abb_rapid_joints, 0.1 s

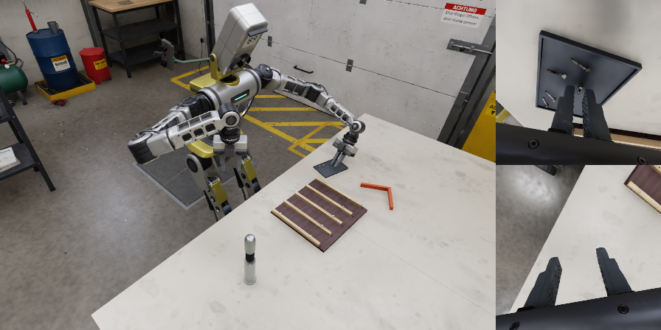R joints 102 72 -76 123 -72 108 -76, 328 -291 308, 0 0 -100, 76 65 0, 44. L joints 53 52 -66 65 -77 80 80, 462 311 24, -14 -47 -87, 97 -25 -2, 12. Torso joints 400. Base. Camera 929 -897 1011, -51 59 -63, 76 65 0
T_ROB_R: MoveAbsJ [101.8,72.5,-76.5,123.5,-72.4,108.3,-75.9], vmax, fine, tool0;
T_ROB_R: g_MoveTo 44.4;
T_ROB_L: MoveAbsJ [53.4,51.6,-65.7,65.3,-77.5,80.1,80.4], vmax, fine, tool0;
T_ROB_L: g_MoveTo 12.0;
Set_torso [400.3];
Set_base [0.0,0.0,0.0];

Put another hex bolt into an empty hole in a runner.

T_ROB_L: MoveAbsJ [53.1,51.2,-65.7,64.6,-77.6,79.6,80.0], vmax, fine, tool0;
